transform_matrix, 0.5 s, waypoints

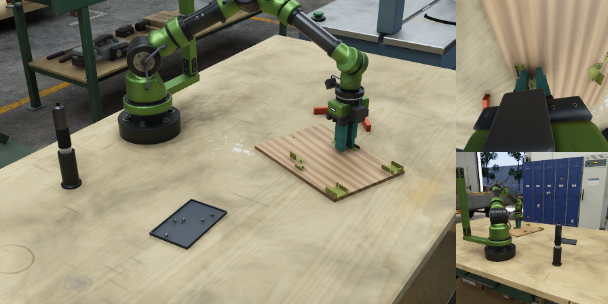R 494 188 784, 0 0 -100, -36 -93 0, 19. Camera 1064 -1059 1503, -53 70 -48, 80 59 -2
matrix: 0.934 -0.357 -0.005 0.494 -0.357 -0.934 -0.001 0.188 -0.004 0.003 -1.000 0.784; gripper: 0.019

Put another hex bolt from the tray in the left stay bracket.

matrix: 0.937 -0.350 0.001 0.494 -0.350 -0.937 -0.002 0.189 0.002 0.002 -1.000 0.790; gripper: 0.011
